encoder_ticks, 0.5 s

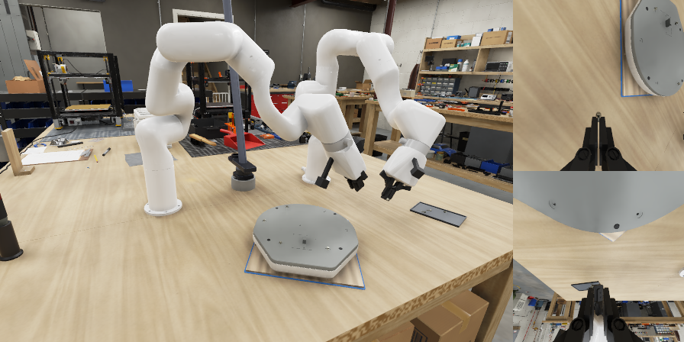R joints 36 21 15 112 39 27 106, 435 168 159, 0 56 -83, -100 0 0, 11. L joints 17 2 -30 141 42 53 -76, 438 318 96, 1 -53 -85, -54 -72 44, 2. Camera 978 -419 456, -84 41 -34, 43 90 2
2455,2286,2214,3322,2497,2354,3253,11,2243,2070,1703,3655,2522,2651,1187,2

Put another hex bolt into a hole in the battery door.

2455,2286,2214,3322,2497,2354,3253,11,2243,2067,1720,3658,2578,2678,930,0
